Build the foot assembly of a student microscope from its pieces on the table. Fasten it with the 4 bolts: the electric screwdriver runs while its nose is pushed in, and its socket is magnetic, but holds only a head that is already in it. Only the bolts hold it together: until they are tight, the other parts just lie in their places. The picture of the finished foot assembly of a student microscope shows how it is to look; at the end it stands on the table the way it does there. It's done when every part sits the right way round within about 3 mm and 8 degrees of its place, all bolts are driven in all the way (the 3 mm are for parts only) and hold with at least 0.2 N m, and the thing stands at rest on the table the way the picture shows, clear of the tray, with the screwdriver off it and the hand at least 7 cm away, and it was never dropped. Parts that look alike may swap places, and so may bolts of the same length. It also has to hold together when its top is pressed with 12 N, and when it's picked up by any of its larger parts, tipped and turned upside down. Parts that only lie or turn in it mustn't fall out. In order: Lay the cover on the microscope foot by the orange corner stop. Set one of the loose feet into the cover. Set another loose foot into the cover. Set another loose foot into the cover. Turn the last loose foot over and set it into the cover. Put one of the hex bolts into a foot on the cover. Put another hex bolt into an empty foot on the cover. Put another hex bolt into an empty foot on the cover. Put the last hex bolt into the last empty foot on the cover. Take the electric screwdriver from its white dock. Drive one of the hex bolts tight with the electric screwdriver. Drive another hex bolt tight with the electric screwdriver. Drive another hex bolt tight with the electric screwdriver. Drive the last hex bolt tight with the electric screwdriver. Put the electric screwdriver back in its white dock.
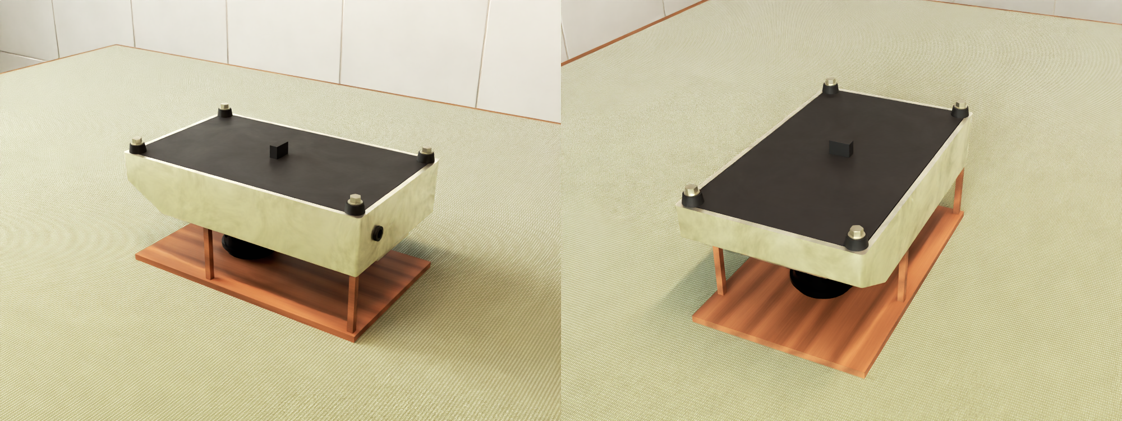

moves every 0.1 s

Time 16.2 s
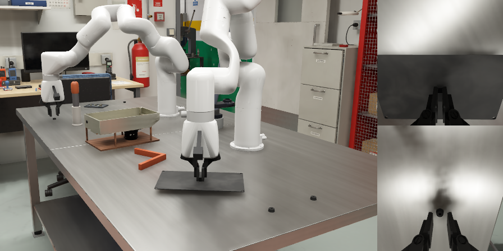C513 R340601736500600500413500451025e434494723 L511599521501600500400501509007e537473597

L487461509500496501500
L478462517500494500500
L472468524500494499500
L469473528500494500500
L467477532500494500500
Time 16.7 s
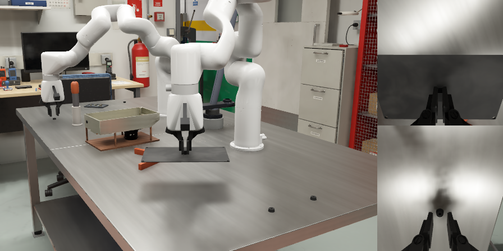C513 R340601736500600500413500451025e434494723 L499583532501600500400501498007e550469607

L467481533500493500500
L467482534500493501500
L468484535501494501500
L468485537501494500500
L469487537500494500500
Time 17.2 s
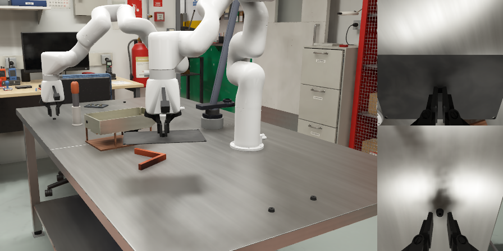C513 R340601736500600500413500451025e434494723 L482575550501600500401501486007e555468611

L471489538500494500500
L472491539500494500500
L472492541500494500500
L472491542500493501500
L474492542501493500500
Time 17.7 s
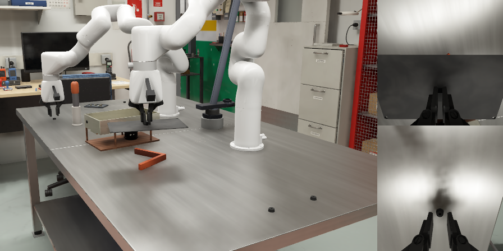C513 R340601736500600500413500451025e434494723 L468572571501600500404501473007e555468614

L474493542501494500500
L474494543500494500500
L477495543500494500500
L477495543500494501500
L478497543500494501500
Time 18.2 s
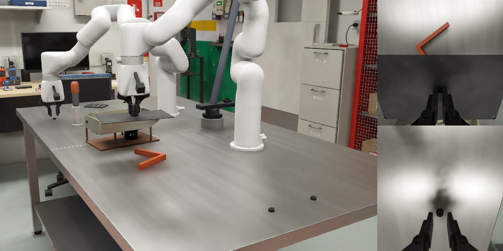C513 R340601736500600500413500451025e434494723 L455570593501600500407501462007e552468616

L478497545500494500500
L480497545500493500500
L481498547500494500500
L483500546500494500500
L483500547501494501500
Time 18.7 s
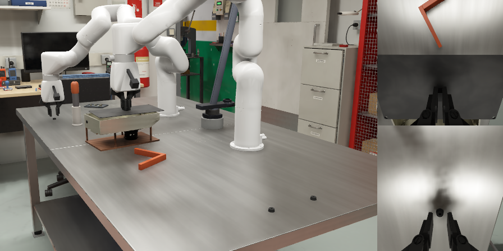C513 R340601736500600500413500451025e434494723 L445570617501600500413501451007e545469618

L484501546500494501500
L487503542500494500500
L491505536500495500500
L494507524
L497507514500499501500
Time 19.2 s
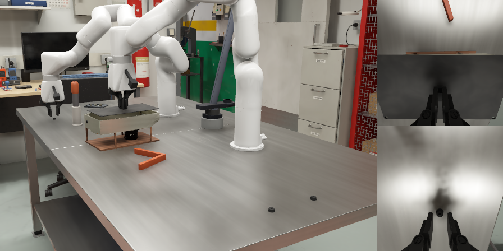C513 R340601736500600500413500451025e434494723 L440573635501600500417501444007e537470620

L498506505
L499503502501500500500
L500501500
hold
L500498500
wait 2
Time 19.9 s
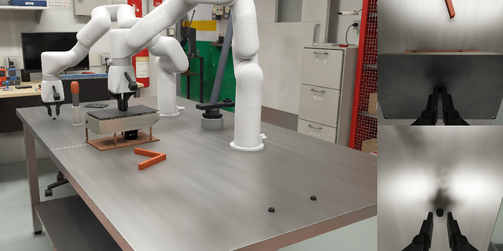C513 R340601736500600500413500451025e434494723 L440574636501600501417501444007e536471620

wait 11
L499501501499499499500
L498503503498499499500
L498504503
L498502503
hold
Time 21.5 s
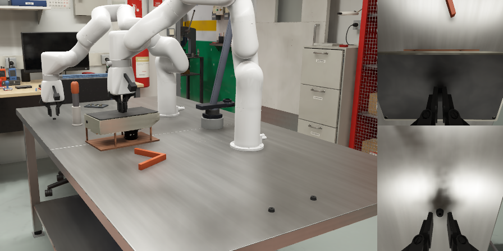C513 R340601736500600500413500451025e434494723 L439576637502600499418501443007e534471621

L500500500
L500500499
L499500499
hold
L499500499
L499500500
L499500501
L499500502500500501500
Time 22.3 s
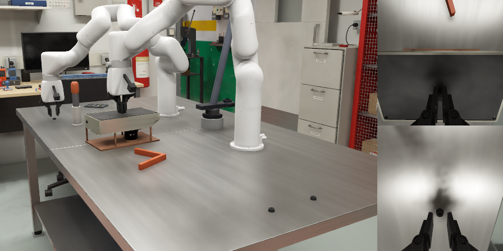C513 R340601736500600500413500451025e434494723 L439577637502600499418501443007e533472621

hold
L499501502
L500501500501500501500
hold
L500500499
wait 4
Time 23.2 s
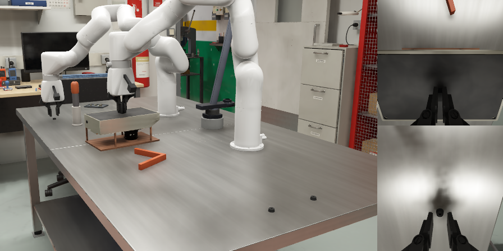C513 R340601736500600500413500451025e434494723 L439577637500600500418500443007e534471621

hold
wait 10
L500501500500499500517
hold
hold
L500501500500500500500
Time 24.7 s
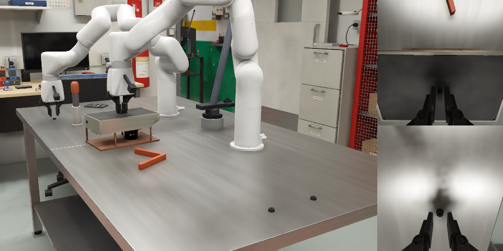C513 R340601736500600500413500451025e434494723 L439577637500600500418500443021e534471621

hold
hold
hold
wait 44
R500503500
R501508500
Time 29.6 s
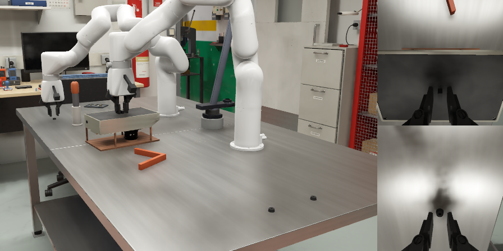C513 R340601736500600500413499451025e434494723 L439577637500600500418500443025e534471621

R501510500
R501508499
R500503500500500500484
hold
hold
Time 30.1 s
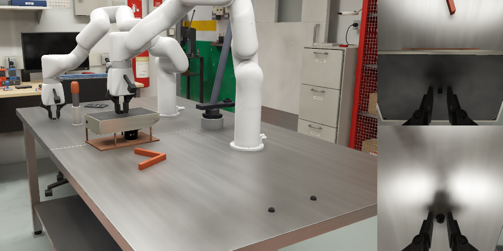C513 R340605736500600500413500450024e433495723 L439577637500600500418500443025e534471621

hold
hold
hold
hold
R500500500500500500494
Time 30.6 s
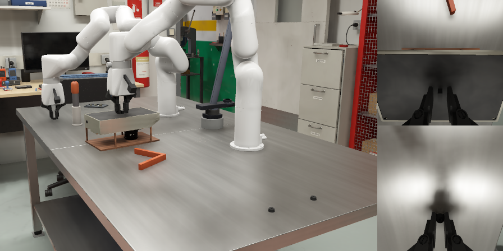C513 R340604736500600500413500451014e433495723 L439577637500600500418500443025e534471621

hold
hold
hold
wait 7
Re493483532
hold
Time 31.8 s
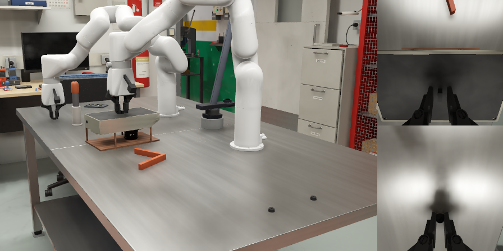C513 R340604737500600501413501451014e432493727 L439577637500600500418500443025e534471621

hold
R501501494
L500500500
hold
R500500500
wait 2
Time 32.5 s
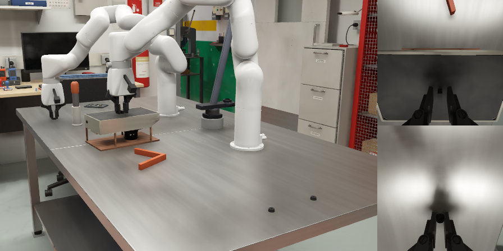C513 R340605736500600500413500451014e431491731 L439577637500600500418500443025e534471621

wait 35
R500498500 L500498500
R500494500 L500493500
R499487498 L500487497
R498477489500499500500 L500484486
R497469476500498500500 L500484471500499500500
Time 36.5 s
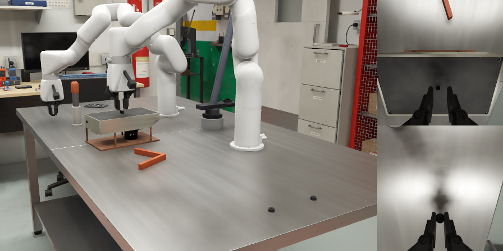C513 R339598733500600500413500450014e433489731 L439572633500600499418500443025e536471620

R496468462500497500500 L501487455500498500500
R498474455500497500500 L504492449500498500500
R501478448500497500500 L507496443500497499500
R503480446500497500500e508503486 L508496445
R507483447500497499500 L510497444500498500500
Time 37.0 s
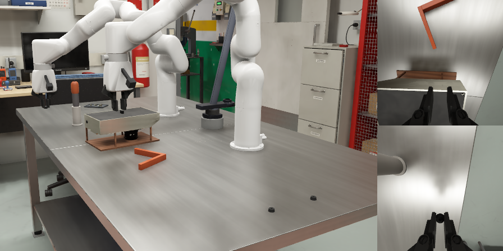C513 R340585708500600499416499445014e438488728 L442568606501600500420500440025e540469617

R511484448500497499500 L512498444500498500500
R513485449500497500500 L515499445500498500500
R517487446500496500500 L518501446500498500500
R520488448500497500500 L518500446500498500500
R523489452500497500500e512501488 L520501448500498500500
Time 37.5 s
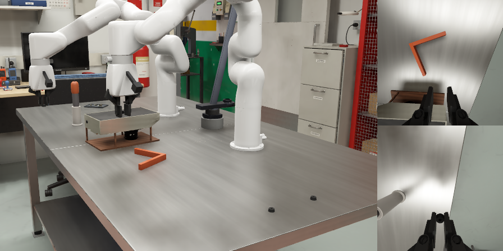C513 R348578682500600500419500441014e442488722 L450568578500600500422500437025e543469613

R528488451500497500500 L523501446500498500500
R532490451500496500500 L525501448500498500500
R533491456500497500500 L525502451499498500500
R536492458500497500500 L527503450499497500500
R540493457500497500500 L530503450
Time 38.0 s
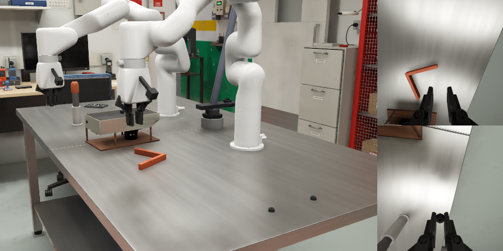C513 R366573658500600499423499436014e450487718 L463569551500600500425500434025e544469610

R541494461500497500500e519497493 L531503452500498500500
R543495465500497500500 L532503453500498500500
R547495467500497500500 L535505454500498500500
R548497472500497500500 L535505455500498500500
R550499474500497500500 L538505455499497500500
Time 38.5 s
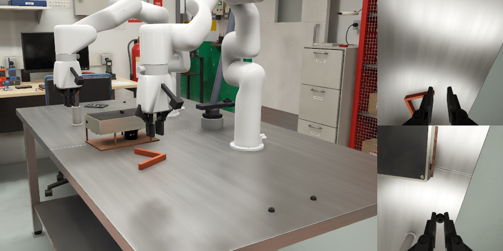C513 R389571640500600499427499432014e460485717 L481571527500600500427500431025e543470605

R546503479501497500500 L538506460
R540505484500497499500 L540506459500498500500
R528508491 L541508461500498500500
R516509496 L542509463500498500500
R507509498500500500500 L543509464499498500500
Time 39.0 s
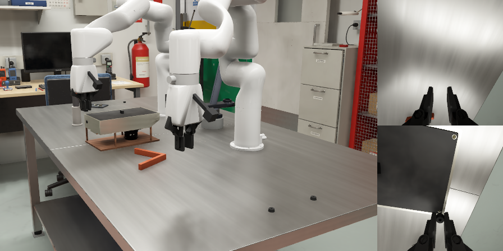C513 R405574635500600499429500430014e465483717 L502575507500600500429500429025e541472598

R502505499 L545510465500498500500
R500503500 L546511467500498500500
L547512470500498500500
L547514472499498500500
R500500500 L547516474499498500500
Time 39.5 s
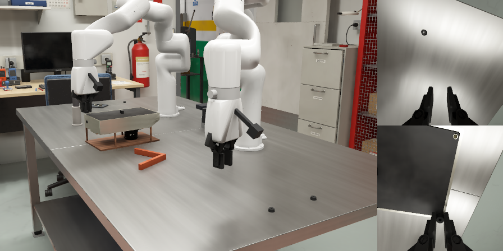C513 R405575635500600499429500430014e465483717 L526582491500600500432500427025e540476588

L547517476500498500500
L547520477500498500500
L545525480499498500500
L541529483499498500500
L533531489500498500500
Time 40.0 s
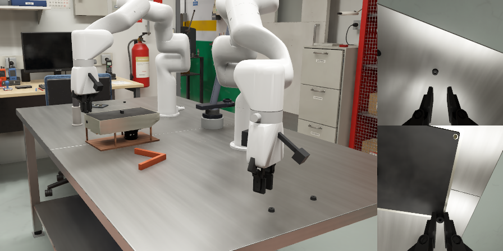C513 R405575635500600499429500430014e466483717 L549594480500600500435500424025e541483576

L520527493
L509520497
L504512499
hold
hold
